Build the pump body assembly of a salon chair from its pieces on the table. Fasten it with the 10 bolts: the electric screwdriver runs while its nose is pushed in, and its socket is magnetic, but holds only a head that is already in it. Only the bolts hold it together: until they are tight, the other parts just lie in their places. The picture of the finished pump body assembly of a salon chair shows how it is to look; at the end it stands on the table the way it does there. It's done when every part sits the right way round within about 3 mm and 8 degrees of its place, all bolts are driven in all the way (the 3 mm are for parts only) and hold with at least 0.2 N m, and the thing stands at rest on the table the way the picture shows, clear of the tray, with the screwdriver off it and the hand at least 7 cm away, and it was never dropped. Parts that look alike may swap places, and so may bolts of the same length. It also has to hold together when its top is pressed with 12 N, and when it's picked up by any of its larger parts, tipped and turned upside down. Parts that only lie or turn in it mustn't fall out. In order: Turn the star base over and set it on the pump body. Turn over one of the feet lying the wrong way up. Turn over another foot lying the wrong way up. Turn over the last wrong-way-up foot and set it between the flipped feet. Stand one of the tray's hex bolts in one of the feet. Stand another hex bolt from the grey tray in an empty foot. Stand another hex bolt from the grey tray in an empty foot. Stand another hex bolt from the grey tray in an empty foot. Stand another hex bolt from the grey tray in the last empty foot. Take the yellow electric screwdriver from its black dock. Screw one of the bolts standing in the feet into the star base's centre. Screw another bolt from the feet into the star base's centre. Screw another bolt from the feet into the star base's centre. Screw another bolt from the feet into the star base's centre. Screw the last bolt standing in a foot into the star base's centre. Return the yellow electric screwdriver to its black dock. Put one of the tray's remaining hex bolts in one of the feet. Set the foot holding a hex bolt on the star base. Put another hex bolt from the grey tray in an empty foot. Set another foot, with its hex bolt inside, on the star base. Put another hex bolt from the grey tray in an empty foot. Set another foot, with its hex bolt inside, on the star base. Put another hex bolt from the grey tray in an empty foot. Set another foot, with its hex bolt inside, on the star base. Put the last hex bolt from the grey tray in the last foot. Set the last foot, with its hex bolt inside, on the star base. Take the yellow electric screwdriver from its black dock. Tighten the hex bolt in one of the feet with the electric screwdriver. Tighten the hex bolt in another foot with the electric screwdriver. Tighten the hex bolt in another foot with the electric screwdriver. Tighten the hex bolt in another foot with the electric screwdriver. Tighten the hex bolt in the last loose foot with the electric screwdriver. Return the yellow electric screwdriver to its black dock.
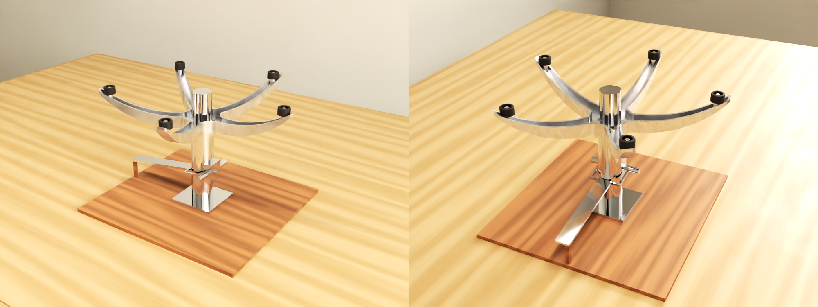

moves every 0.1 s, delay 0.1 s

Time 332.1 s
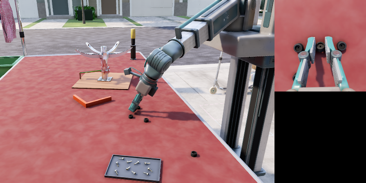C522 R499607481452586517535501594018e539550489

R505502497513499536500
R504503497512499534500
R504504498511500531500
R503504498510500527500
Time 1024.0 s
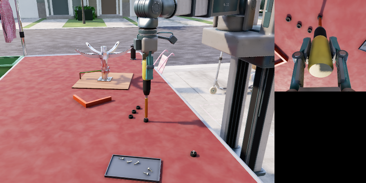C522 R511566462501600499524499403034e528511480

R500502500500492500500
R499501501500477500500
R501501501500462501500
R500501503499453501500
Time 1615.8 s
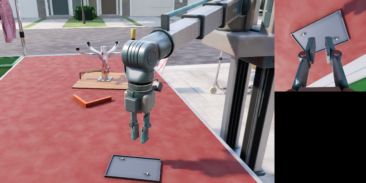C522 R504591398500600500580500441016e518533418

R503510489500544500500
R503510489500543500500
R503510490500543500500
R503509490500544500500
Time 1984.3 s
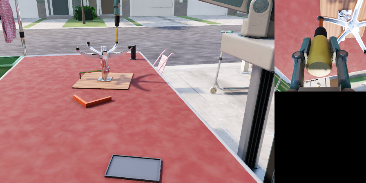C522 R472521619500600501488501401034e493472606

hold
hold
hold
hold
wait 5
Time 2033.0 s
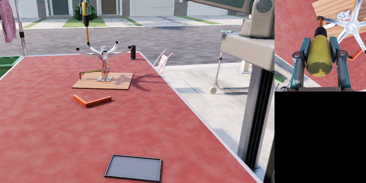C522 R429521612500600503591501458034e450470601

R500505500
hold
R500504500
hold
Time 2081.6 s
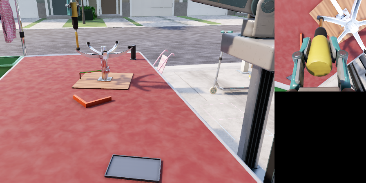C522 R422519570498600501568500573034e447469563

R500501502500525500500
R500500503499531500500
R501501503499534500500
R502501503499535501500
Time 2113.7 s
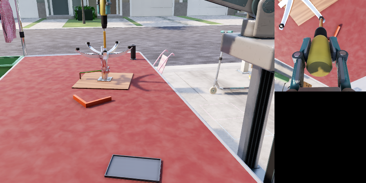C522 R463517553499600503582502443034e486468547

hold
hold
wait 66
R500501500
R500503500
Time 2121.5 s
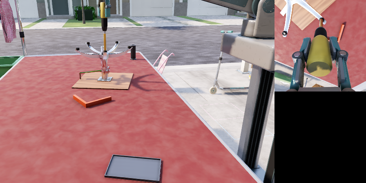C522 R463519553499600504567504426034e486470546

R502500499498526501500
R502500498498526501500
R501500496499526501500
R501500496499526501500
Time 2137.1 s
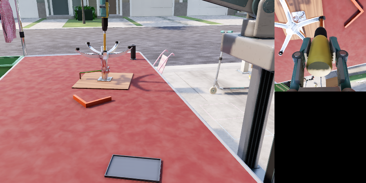C522 R464519550500600502481502402034e487470545

hold
hold
R499503499
hold
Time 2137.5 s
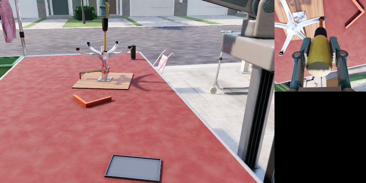C522 R464519550500600503481503402034e487470545

hold
hold
R499503499
hold
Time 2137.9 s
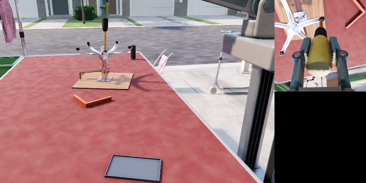C522 R464520551500600504481504402034e487471545

R499503499
hold
R499503499
hold
R499504499
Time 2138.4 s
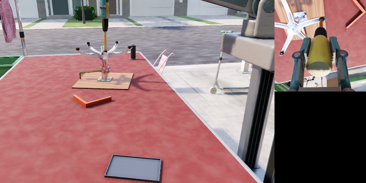C522 R464520551500600504481504402034e487471545

hold
hold
hold
hold
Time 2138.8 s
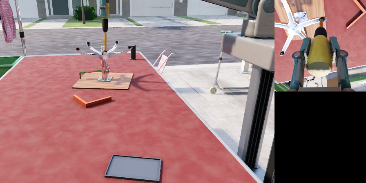C522 R464520551500600504481504402034e487471545

hold
R498503498
R498504498
hold
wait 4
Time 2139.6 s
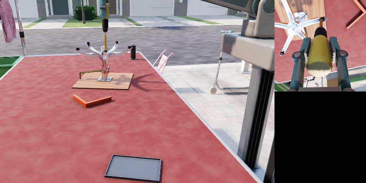C522 R464520551501600505481505402034e487471544

hold
hold
R499504499
hold
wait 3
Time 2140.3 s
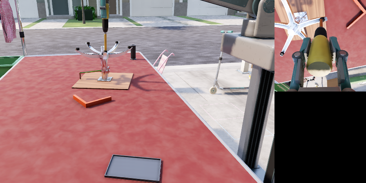C522 R464520551500600505481505402034e487471545

hold
hold
R498504498
hold
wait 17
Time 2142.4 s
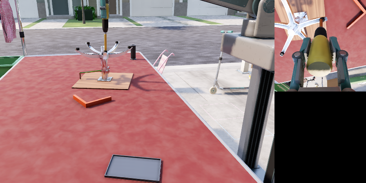C522 R464521551501600505481505402034e487472544

hold
hold
hold
hold
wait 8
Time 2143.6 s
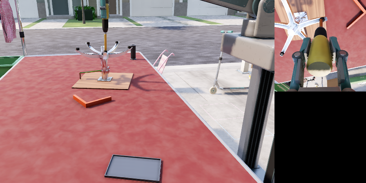C522 R464521551501600505481505402034e487472544

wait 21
R499504498
hold
hold
hold
hold
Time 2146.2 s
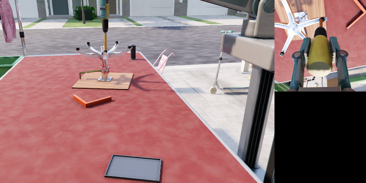C522 R464521551500600505481505402034e487472544

hold
hold
hold
hold
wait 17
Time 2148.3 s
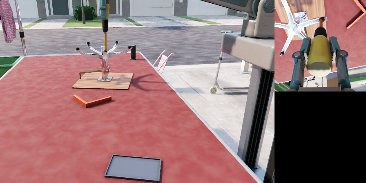C522 R464521551500600505481505402034e487472544

hold
hold
hold
hold
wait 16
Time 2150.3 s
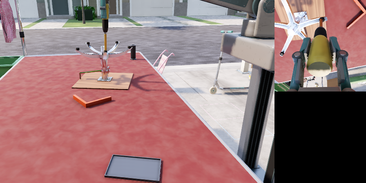C522 R464521551500600505481505402034e487472544

hold
hold
hold
hold
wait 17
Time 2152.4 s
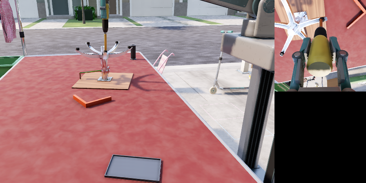C522 R464521551500600505481505402034e487472544

hold
hold
hold
hold
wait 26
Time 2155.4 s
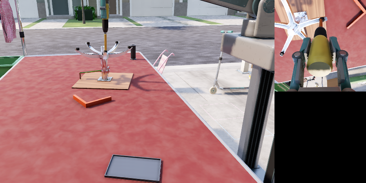C522 R464521551500600505481505402034e487472544

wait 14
R499504499
hold
hold
R498504498
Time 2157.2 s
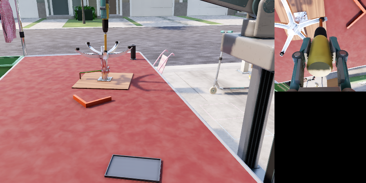C522 R464521551500600505481505402034e487472545

hold
hold
hold
hold
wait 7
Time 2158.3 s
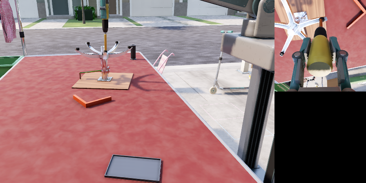C522 R464521551500600505481505402034e487472544

hold
hold
hold
hold
hold
hold
R499505499
R499504499
hold
hold
R499504498
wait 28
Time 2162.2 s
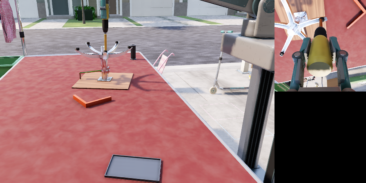C522 R464521551500600505481505402034e487472544

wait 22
R499503498
R499502498
R499501499
hold
hold
hold
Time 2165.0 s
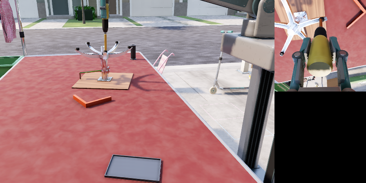C522 R464520551500600505481504402034e487471545

hold
hold
hold
hold
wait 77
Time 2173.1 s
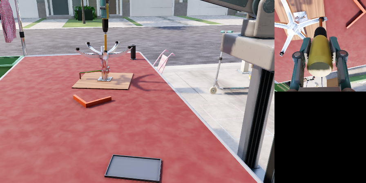C522 R464520551500600504481504402034e487471545

hold
hold
hold
hold
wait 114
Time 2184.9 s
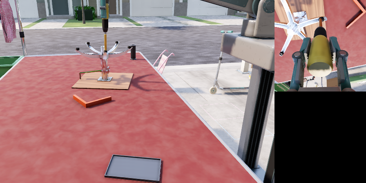C522 R464520551500600504481504402034e487471545

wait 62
R499502498
R499501498
hold
R499500498
hold
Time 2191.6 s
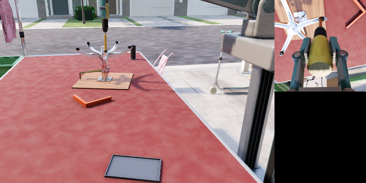C522 R464520551500600504481504402034e487471545

R499500497
hold
R498500497
hold
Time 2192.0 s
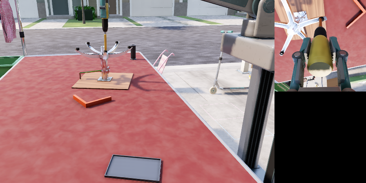C522 R463520550500600505481505402034e487471544

hold
hold
R499501498
hold
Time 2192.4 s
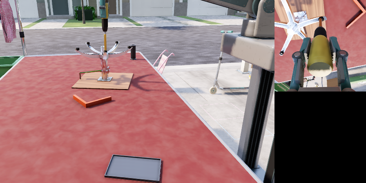C522 R463520550500600505481505402034e487471544

hold
hold
hold
hold
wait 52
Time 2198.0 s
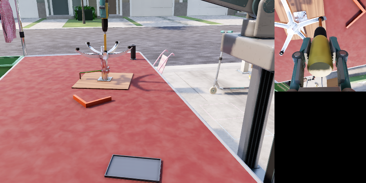C522 R463520550500600505481504402034e487471544

hold
hold
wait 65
R500500498
hold
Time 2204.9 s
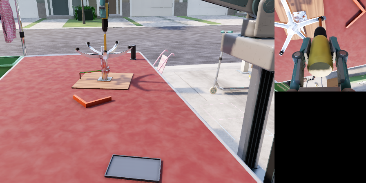C522 R463520550500600504481504402034e487471544

R500499499
hold
hold
hold
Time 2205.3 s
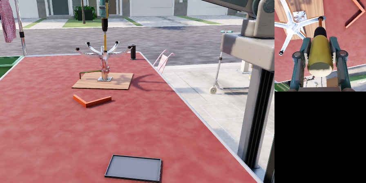C522 R463519550500600504481504402034e487471544

hold
hold
hold
hold
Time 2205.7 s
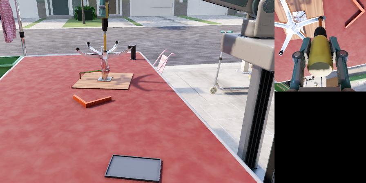C522 R463519550500600504481503402034e487470544

hold
hold
hold
hold
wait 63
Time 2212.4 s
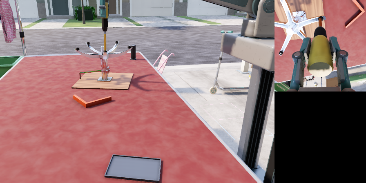C522 R463519550500600504481503402034e487470544

hold
hold
hold
hold
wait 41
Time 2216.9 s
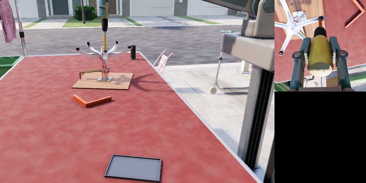C522 R463519550500600504481503402034e487471544

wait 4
R499501498
hold
R499500498
R499500498
R498500498
hold
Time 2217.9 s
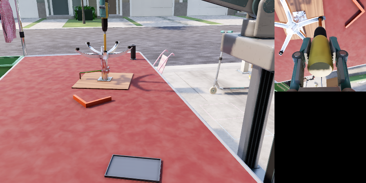C522 R463519550500600504481504402034e487470544

hold
hold
hold
hold
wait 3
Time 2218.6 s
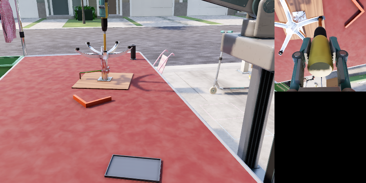C522 R463519549500600504481504402034e486470544

hold
hold
hold
hold
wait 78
